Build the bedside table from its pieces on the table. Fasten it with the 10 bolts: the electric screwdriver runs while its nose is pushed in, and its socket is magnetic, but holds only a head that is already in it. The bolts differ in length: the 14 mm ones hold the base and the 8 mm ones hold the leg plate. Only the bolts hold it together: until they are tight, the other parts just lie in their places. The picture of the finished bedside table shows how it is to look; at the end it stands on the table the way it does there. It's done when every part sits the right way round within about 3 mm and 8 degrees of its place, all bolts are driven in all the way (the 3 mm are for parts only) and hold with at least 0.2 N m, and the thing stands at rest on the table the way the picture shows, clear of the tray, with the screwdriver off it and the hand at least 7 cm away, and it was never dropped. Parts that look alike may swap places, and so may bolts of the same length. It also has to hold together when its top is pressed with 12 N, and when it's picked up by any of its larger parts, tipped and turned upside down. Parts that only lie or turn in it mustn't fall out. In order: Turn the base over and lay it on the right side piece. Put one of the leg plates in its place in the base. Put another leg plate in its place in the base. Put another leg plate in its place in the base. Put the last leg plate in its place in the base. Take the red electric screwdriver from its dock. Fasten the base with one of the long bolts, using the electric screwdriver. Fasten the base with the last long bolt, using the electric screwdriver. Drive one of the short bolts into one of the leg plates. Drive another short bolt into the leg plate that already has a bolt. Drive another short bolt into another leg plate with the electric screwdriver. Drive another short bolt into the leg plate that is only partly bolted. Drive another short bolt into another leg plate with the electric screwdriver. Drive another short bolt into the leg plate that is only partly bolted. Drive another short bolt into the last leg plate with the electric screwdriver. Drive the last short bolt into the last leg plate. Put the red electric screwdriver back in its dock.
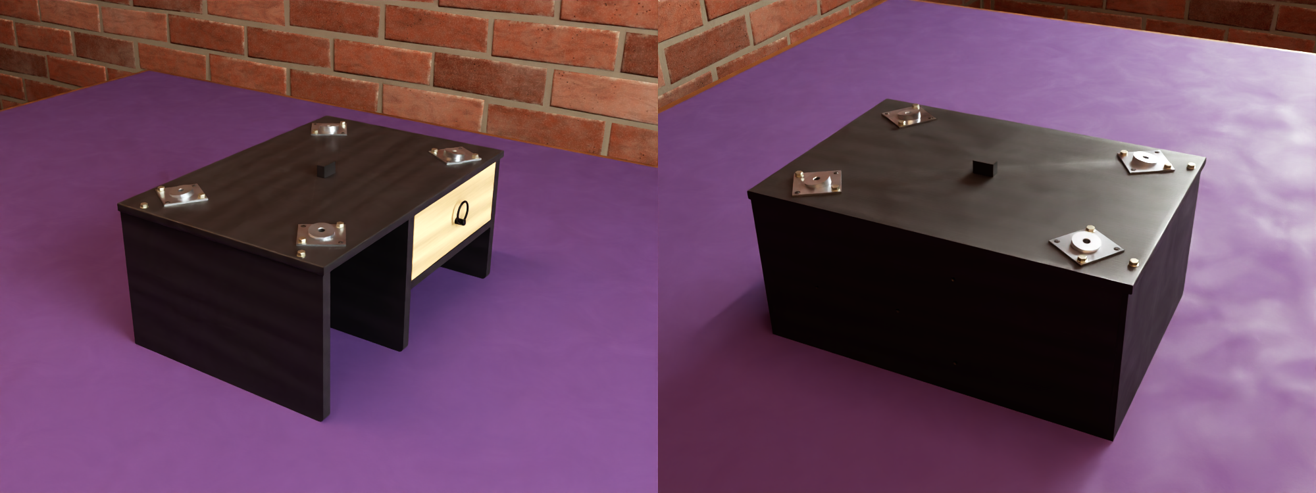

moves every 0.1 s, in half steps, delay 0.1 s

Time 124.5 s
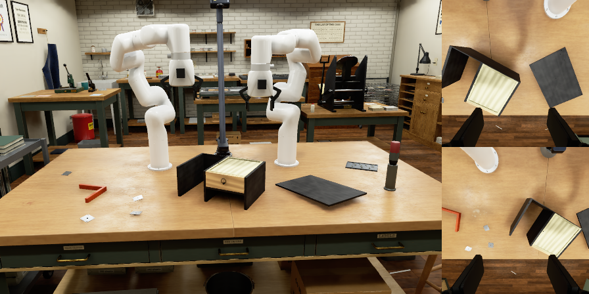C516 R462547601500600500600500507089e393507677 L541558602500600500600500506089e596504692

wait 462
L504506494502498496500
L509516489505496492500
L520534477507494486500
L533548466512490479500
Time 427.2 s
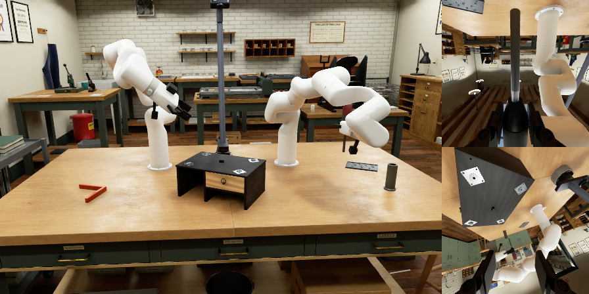C516 R471557591571565527490472595059e393507675 L626572599492504600400499492035e595538618

R572476554452462519500 L404496471502474500500
R574476562454456519500e492504505 L400496470502474502500
R569478565458456519500 L400496472502472502500
R569480569462454519500 L399498476500472500500e484500499
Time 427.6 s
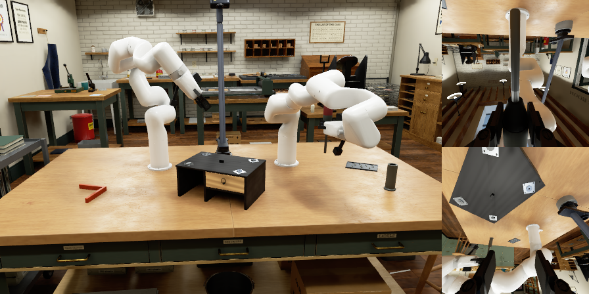C516 R487552603554582520462502592059e391508678 L605571593475503597403499475035e592545614

R567480569464452521500 L399496480500472500500
R568482561466452522500 L397496488502472502500
R569482549470452522500 L396496496500472502500
R573480544474446526500 L395496504500470500500
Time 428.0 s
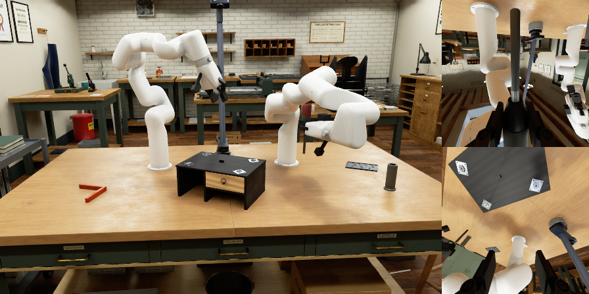C516 R502548617534593512430516570059e396506676 L582570589457502590410499457035e586543615

R574478536476446526500 L399496512500470500500
R574480532480448527500 L402496523500468500500
R568484527484450527500 L406496529500468500500
R559492520486456523500 L407498539500466500500
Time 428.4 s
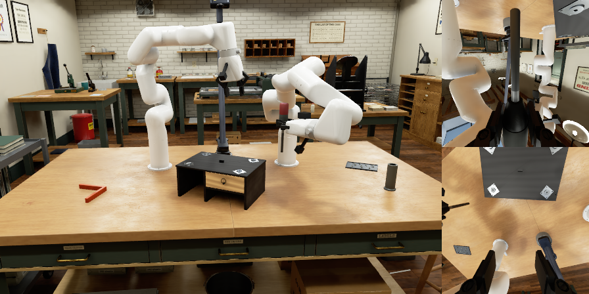C516 R517543625511599504406509534059e414502669 L561569593439501579421499439035e575530624

R541502513491470515500 L412500548500466500500
R524508506495484508500 L420498554500466500500
R508510503 L425498561500466500500
R500508498500498500500 L429498569500464500500
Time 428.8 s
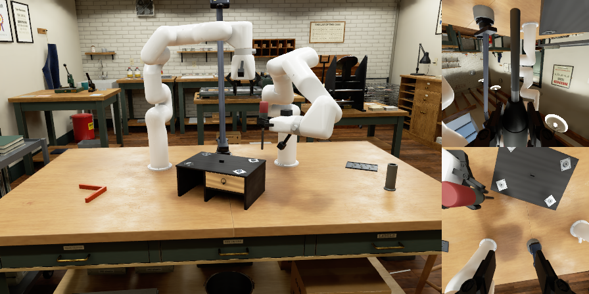C516 R525544628500600500401500514059e429502666 L542569604422501562438499422035e570515642

L436502573500464500500
L444506578502464500500
L454506575502466498500
L465504562502474498500
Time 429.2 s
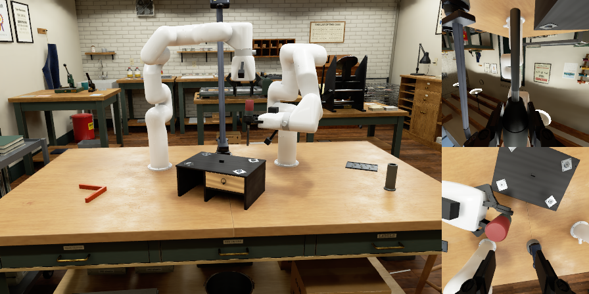C516 R525545628500600500401500514059e429502666 L529570620409499541459499409035e588503671

L479502541500482498500
L490500521500490498500
hold
L498500500500498500500
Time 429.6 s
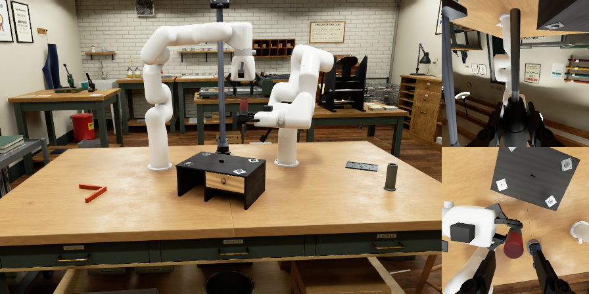C516 R525545628500600500401500514059e429502666 L525570627405499530470500405035e606505690

hold
L500500500
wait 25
R502506500500500502500
R502516500
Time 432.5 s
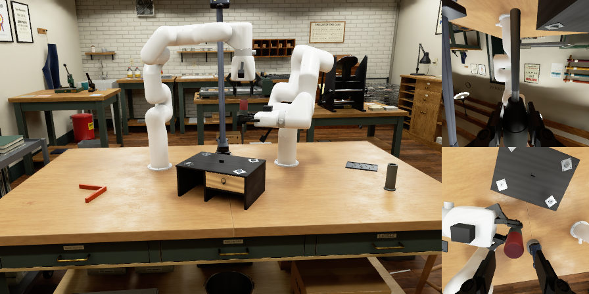C516 R525545628500600500401500514059e429502666 L525570627404500530470500404035e606506691

R502528500500500504500
R500534498500502504500
R502542498
R502544498500500502500
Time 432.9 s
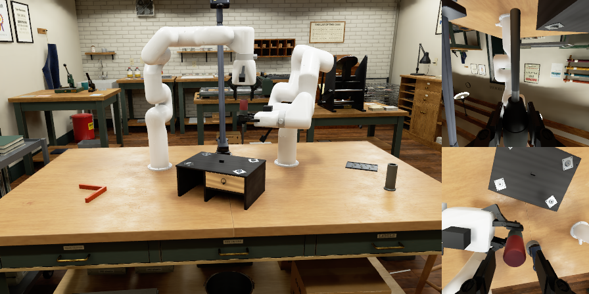C516 R525551628497600500401497514059e430503666 L525570627404500530470500404035e606506691

R500542500
R498536500
R498524498
R498514500
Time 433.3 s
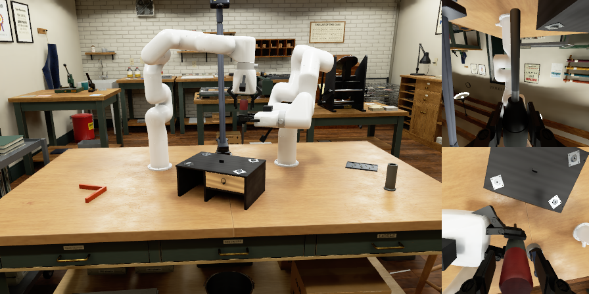C516 R526559627496600500401496514059e429503666 L525570627404500530470500404035e606506691

R498506500
hold
hold
R500500500500500500460
R500500500500500500460
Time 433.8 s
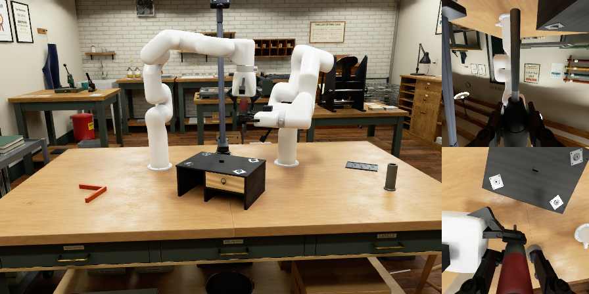C516 R525561627497600500401497514059e429502666 L525570627404500530470500404035e606506691

R500500500500500500460
R500500500500500500460
R500500500500500500460
R500500500500500500460
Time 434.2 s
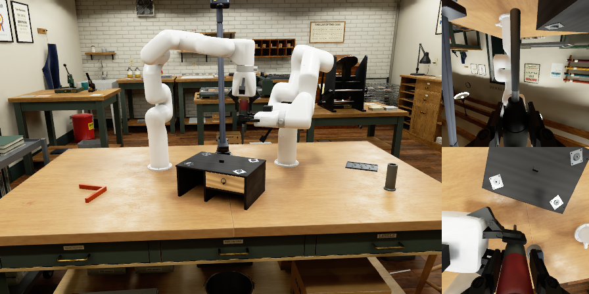C516 R525561627497600500401497514039e429502666 L525570627404500530470500404035e606506691

hold
hold
hold
hold
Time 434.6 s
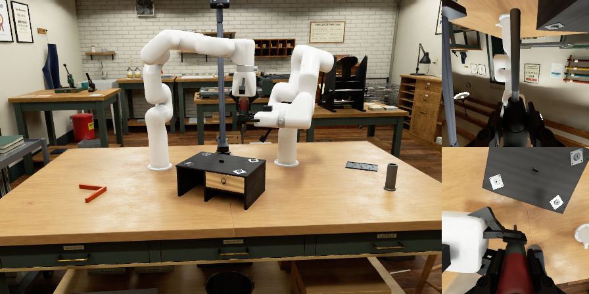C516 R525561627497600500401497514036e429502666 L525570627404500530470500404035e606506691

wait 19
L500500500500500500522
hold
hold
hold
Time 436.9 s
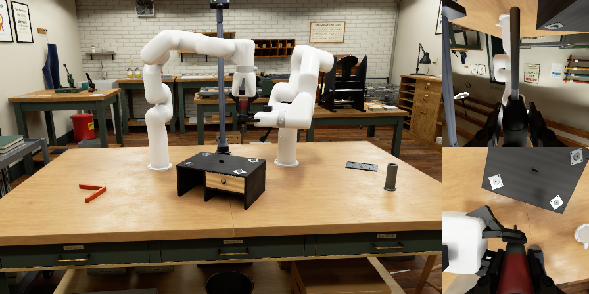C516 R525562627496600500401496514036e428502666 L525570627404500530470500404044e606506691

R502496500
hold
hold
L506500498
L516500495
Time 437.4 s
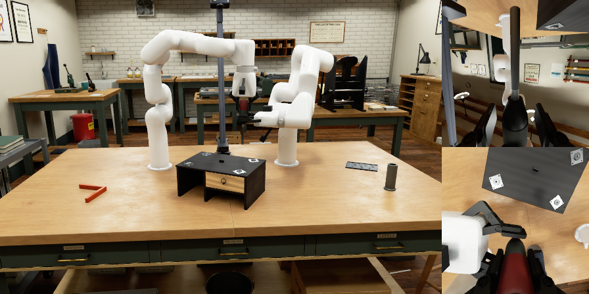C516 R525561627497600500401497514036e429502666 L525570627404500530470500404058e606506691

L531500488
L543500485
L556502478502502496500
L564510471505502492500e482492469
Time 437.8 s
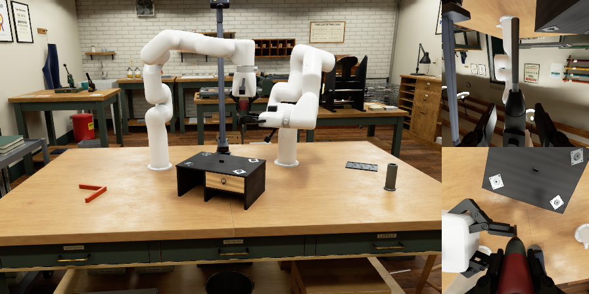C516 R525561627497600500401497514036e429502666 L532570625404500529471500404058e604505689

L569520461509504483500
L572530453516504471500
L576536451521504465500
L584540450523504462500
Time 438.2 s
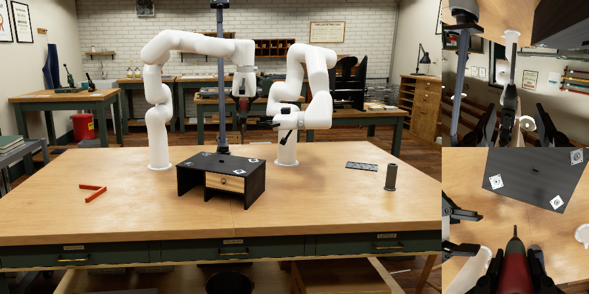C516 R525561627497600500401497514036e429502666 L546575617405510531470511405058e599503681

L586538454523502460500
L589538459521500459500
L591538469519500459500
L592538477519498459500
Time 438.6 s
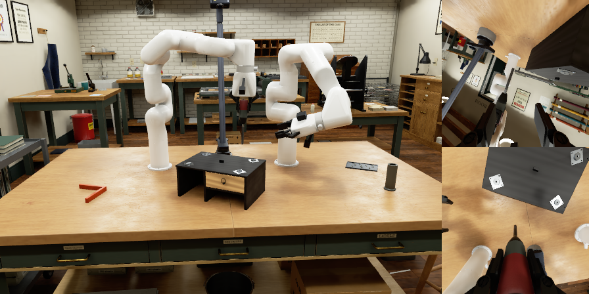C516 R525561627497600500401497514036e429502666 L565583607412532535477535409058e586504665

L596536483519494459500e470520446
L595536489517492459500
L597536495515492459500
L598538499515490461460
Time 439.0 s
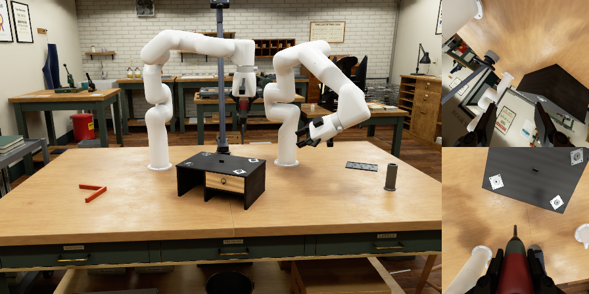C516 R525561627497600500401497514036e429502666 L586591604423552537494552415058e579507653

L596536507513490461460
L597536513513488461460e490512477
L601536520511486459460
L592536525509486461462
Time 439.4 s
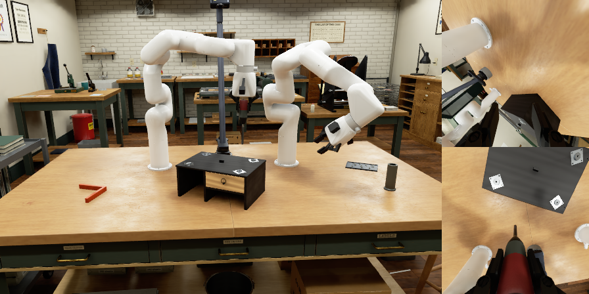C516 R525561627497600500401497514036e429502666 L608599605438569537518559421046e578511647

L592536531507484460500e487506491
L590538537507484460500
L589536543505482462500
L587536547503482462500
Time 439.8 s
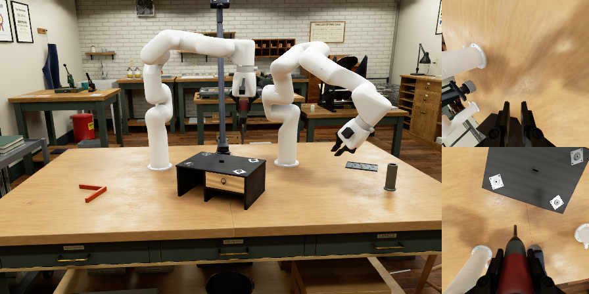C516 R525561627497600500401497514036e429502666 L631608613458583536547554430017e575513644

L584534550501482462500
L580534554501482462500e477512488
L580534562499480462500
L571534563497480464500
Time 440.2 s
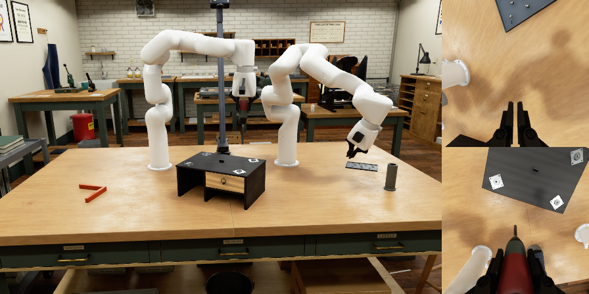C516 R525561627497600500401497514036e429502666 L647614623474591533567541439006e573514642

L569534573495480464500
L562536577495480464500
L554534576493480465500
L545532570492482469500
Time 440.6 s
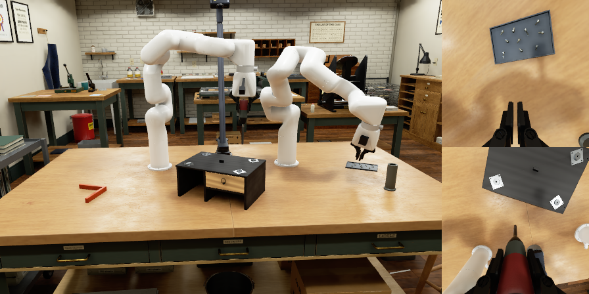C516 R525561627497600500401497514036e429502666 L663621639494596528584520450006e571517639

L533526563494484475500
L519516542495490482500
L508508523
L501504508
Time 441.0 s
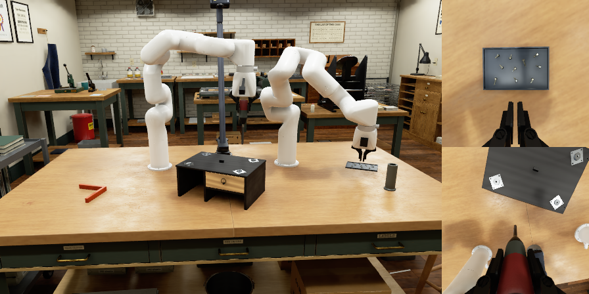C516 R525561627497600500401497514036e429502666 L670626652509597523591502460006e572517638

L500502500500500498500
hold
hold
hold
